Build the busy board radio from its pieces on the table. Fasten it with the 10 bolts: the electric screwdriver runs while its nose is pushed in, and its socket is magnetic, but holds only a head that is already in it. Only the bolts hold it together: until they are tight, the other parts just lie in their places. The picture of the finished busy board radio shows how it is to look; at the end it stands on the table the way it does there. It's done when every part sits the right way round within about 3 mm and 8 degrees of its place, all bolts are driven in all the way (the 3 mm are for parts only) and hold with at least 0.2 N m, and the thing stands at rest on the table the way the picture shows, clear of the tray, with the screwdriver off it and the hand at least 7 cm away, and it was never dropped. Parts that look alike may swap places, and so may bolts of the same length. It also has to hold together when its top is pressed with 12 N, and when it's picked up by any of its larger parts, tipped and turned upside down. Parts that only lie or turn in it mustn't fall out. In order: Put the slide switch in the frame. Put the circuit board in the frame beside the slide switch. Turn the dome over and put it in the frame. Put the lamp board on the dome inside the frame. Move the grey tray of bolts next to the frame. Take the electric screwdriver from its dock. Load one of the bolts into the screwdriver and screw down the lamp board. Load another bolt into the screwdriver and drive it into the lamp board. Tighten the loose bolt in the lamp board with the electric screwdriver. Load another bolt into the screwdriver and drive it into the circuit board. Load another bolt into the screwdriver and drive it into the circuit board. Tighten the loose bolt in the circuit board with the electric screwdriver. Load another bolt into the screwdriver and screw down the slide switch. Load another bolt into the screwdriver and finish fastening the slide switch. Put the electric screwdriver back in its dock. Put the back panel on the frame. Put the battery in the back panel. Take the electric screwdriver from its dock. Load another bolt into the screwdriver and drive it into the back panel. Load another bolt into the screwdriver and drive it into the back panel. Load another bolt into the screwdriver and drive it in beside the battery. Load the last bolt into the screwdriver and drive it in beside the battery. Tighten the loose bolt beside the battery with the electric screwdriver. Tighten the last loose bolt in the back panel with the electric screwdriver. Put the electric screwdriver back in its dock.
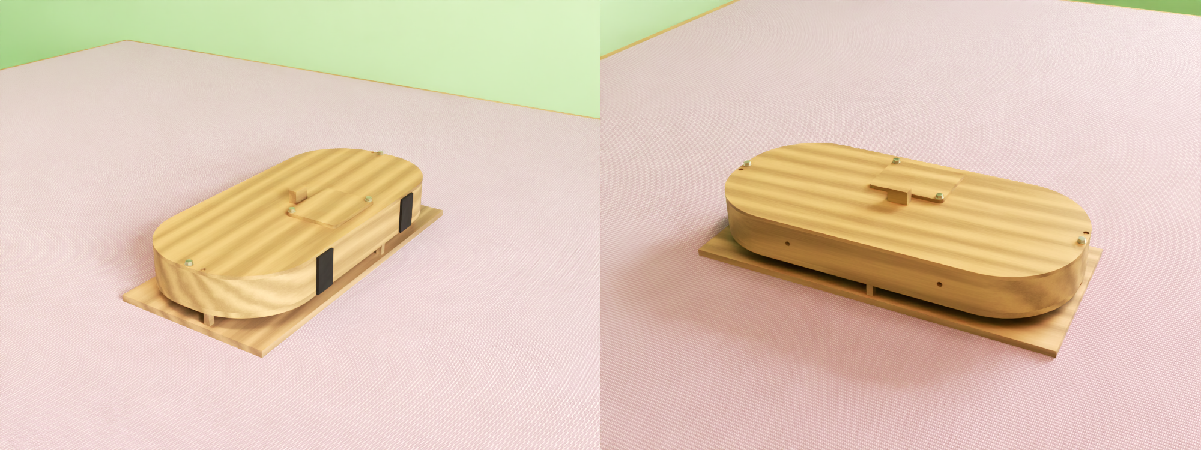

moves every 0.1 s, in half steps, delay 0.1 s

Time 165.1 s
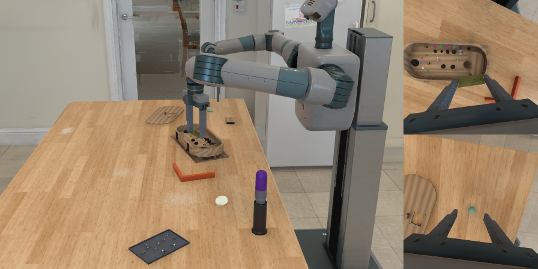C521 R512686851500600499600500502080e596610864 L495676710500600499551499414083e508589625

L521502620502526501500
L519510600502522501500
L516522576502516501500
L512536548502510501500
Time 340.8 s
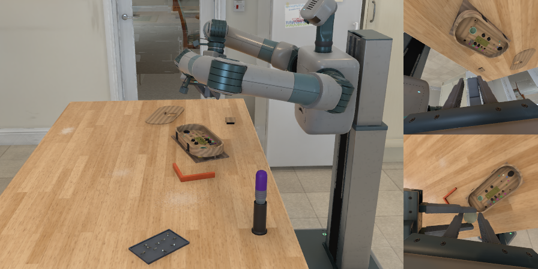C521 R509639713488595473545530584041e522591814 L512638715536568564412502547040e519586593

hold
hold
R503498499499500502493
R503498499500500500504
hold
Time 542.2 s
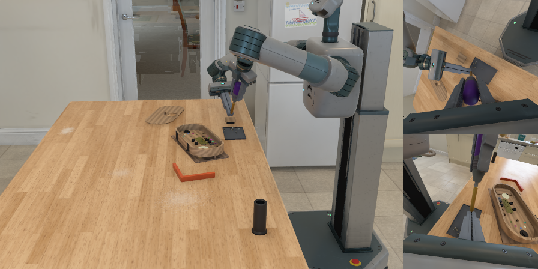C521 R534678772522562424404500472002e570628891 L539652758488586550559547434034e539572643

R501500498500500500512
hold
hold
hold
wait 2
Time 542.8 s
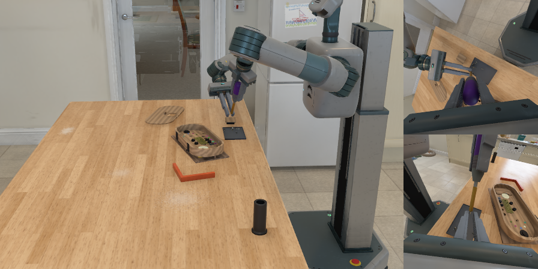C521 R534679772522561424404500472014e570628891 L539652758489586550559546434034e539572643

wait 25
R503496499 L502494497
R501494503 L504490493
R498492508502502497517 L504482489
R491486508504510489500 L502474480
R483478502508520477512 L497466468496502500500
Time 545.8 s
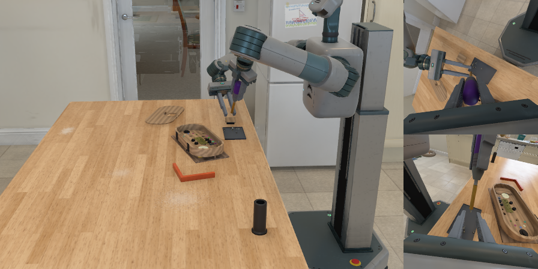C521 R534678773522561424404501473031e570628891 L539651757488586550559546434034e539572642

R473472487514534460500 L485464454489502499500
R468468468521546443512 L470468439483504497500
R463466447526560425500 L451482424475506495500e519494471
R458466432531570417511 L435494412471506495500
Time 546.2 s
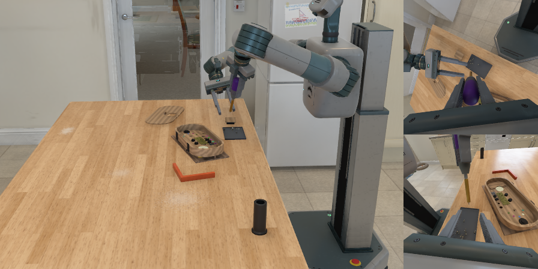C521 R529674771522562425404526493054e567625890 L536646750490589544558541430034e543569637

R457470422533576410500e418450437 L425500402466508492500
R455474421535578410511 L421502397463508493500
R458480421535580410500 L419500396461510492500
R455484421534580411512 L418502398463508493500
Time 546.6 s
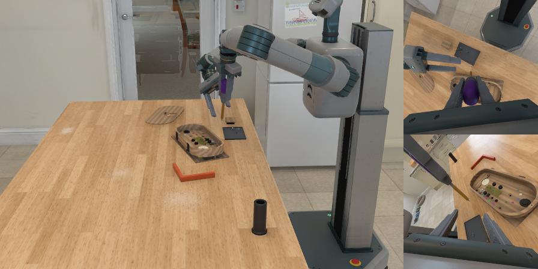C521 R522669759524564427435566537076e554618880 L523646734496596527556524421034e544569634

R455488421534582411500 L423504405465508494500e491502520
R455492421536582412511e432440413 L430512416469508494500
R456496420536582412500 L446524437475506495500
R458502421537582415511 L463536456483504497500
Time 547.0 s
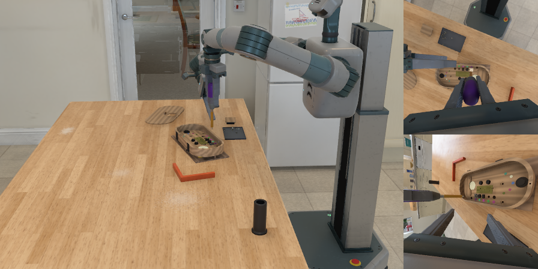C521 R514668746524566429497574568099e542609867 L510648719502600508553506415034e543570636

R457508422537584415500 L481548473488502500500
R456512424537584415512 L491552488
R457518427537584420500e456452392 L499550495
R462526430535578423506 L501546498e490526506
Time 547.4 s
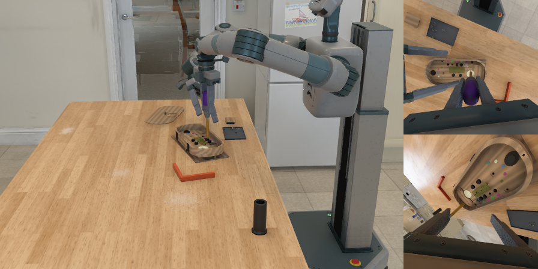C521 R507669733525568431560544566122e533600852 L507656715502600502552500415034e541573637

R470534435529568436500 L503534499
R481540441524554449500 L502522501
R492548449516536468500 L502512501
R498550460508522482500
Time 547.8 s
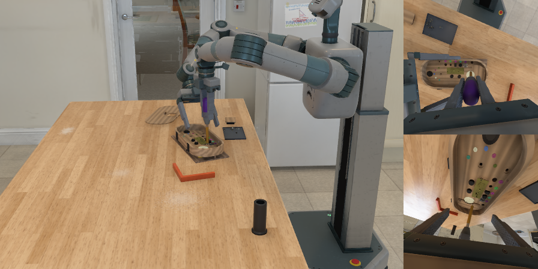C521 R502675723525570433591507542128e527594835 L506662715502600502552500415034e539576638

R505546471
R506540481502504497500
R506530490
R503520495
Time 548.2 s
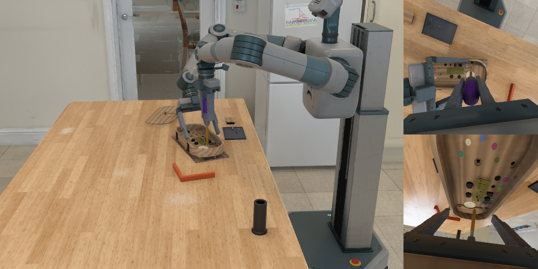C521 R502683718525570434593500536128e524598829 L506663715502600502552500415034e539577638

R504512498
R503506499
hold
hold
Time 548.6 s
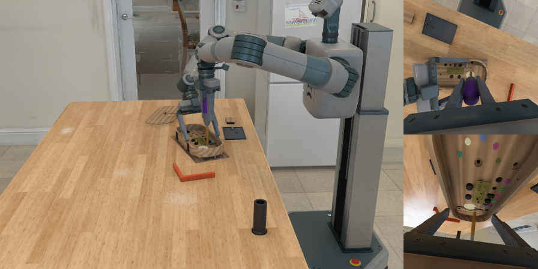C521 R502685717525570434593500536128e524599828 L506663715502600502552500415034e539577638

hold
hold
hold
hold
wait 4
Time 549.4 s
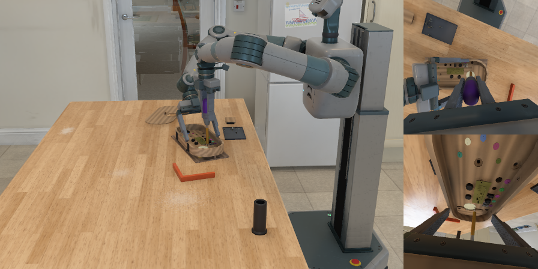C521 R502685717525570434593500536128e524599828 L506663715502600502552500415034e539577638

hold
hold
hold
hold
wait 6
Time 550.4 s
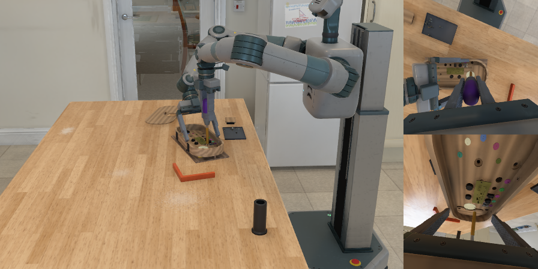C521 R502685717525570434593500536128e524599828 L506663715502600502552500415034e539577638

hold
hold
hold
hold
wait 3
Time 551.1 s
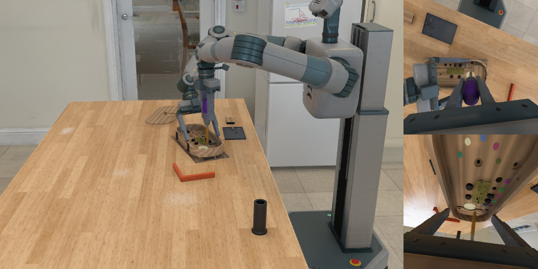C521 R502685717525570434593500536128e524599828 L506663715502600502552500415034e539577638

hold
hold
hold
hold
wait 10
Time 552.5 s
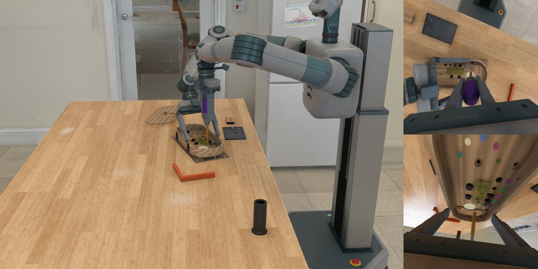C521 R502685717525570434593500536128e524599828 L506663715502600502552500415034e539577638

hold
hold
hold
hold
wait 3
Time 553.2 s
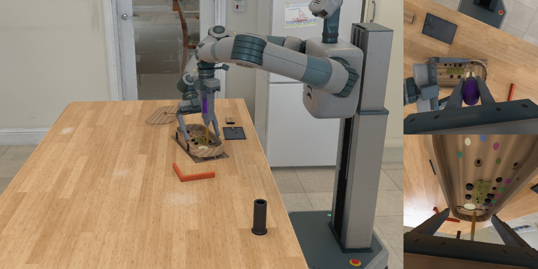C521 R502685717525570434593500536128e524599828 L506663715502600502552500415034e539577638

hold
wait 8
L502498501
L502500504
L502502504
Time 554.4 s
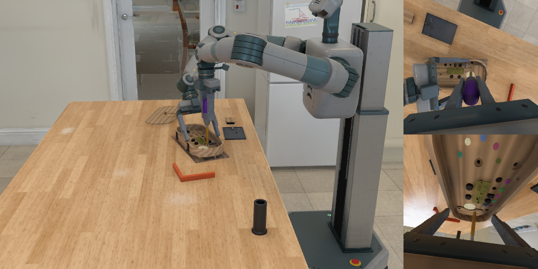C521 R502685717525570434593500536128e524599828 L506663715502600502552500415034e539577638

L503504502
L502506501
L503506499
L500504500
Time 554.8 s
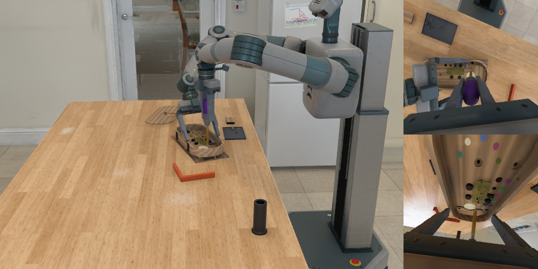C521 R502685717525570434593500536128e524599828 L507664715502600502552500415034e539577638

L500502500
R502498501500500500500 L502496501
L503500499
hold
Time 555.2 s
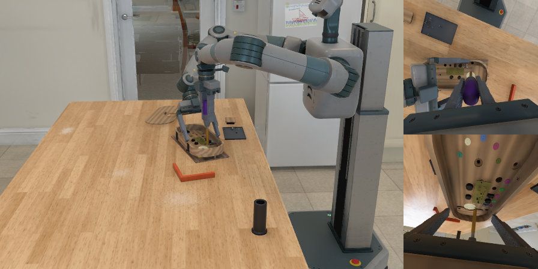C521 R502685717525570434593500536128e524600828 L507664715502600502552500415034e539578638

hold
hold
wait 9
L500500500
L498502499
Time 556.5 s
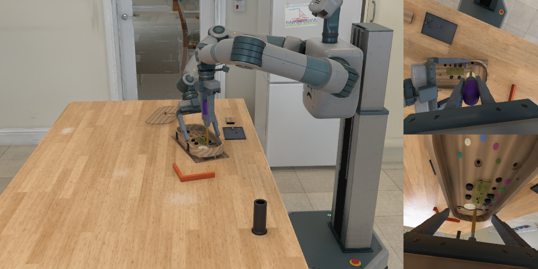C521 R502685717525570434593500536128e524599828 L507664715502600502552500415034e539578638

L496502500
hold
L498502499
L501502498
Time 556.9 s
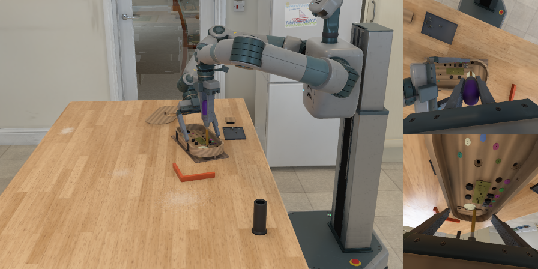C521 R502685717525570434593500536128e524599828 L506665715503600502552500415034e538578638

L503496499
L504496500
L505496503
L504496505
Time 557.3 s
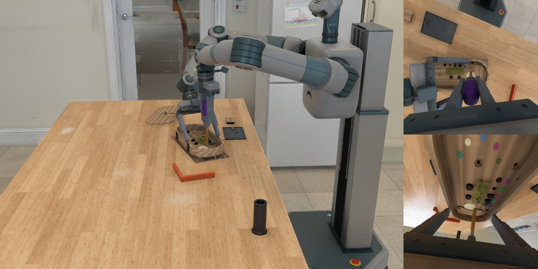C521 R502685717525570434593500536128e524599828 L506665715503600502552500415034e538578638

L501496505
L500496504
L497496501
L498496499
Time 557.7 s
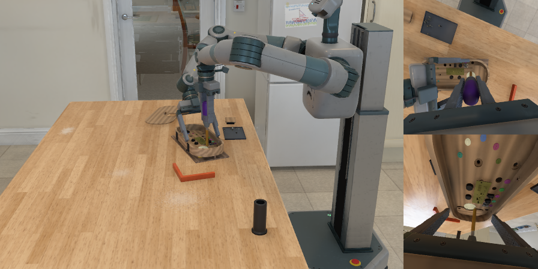C521 R502685717525570434593500536128e524599828 L506665716502600501552500415034e538578639

L499496497
L500496496
L503496495
L505496496
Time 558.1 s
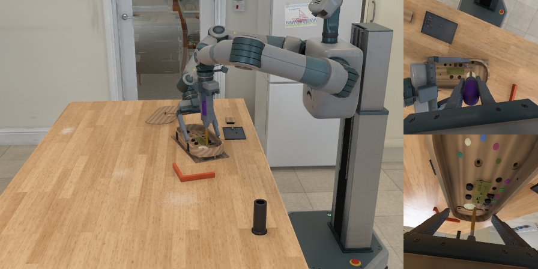C521 R502685717525570434593500536128e524599828 L506665715503600502552500415034e538579638

L506496497
L507496499
L507498504
hold
